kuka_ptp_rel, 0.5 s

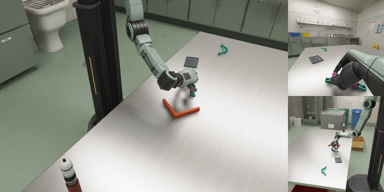R joints 42 14 66 57 -107 -70, 444 -83 802, -25 60 -76, 73 63 26, 3, tips 19 41 148, 21 73 149, 9 54 76, -13 51 67. Torso joints 705. Base. Camera 694 -1130 1542, -33 71 -63, 91 41 -1

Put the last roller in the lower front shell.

PTP_REL {A1 -4.20, A2 -0.81, A3 6.93, A4 -8.79, A5 0.25, A6 10.32}
GRIP(0.0)
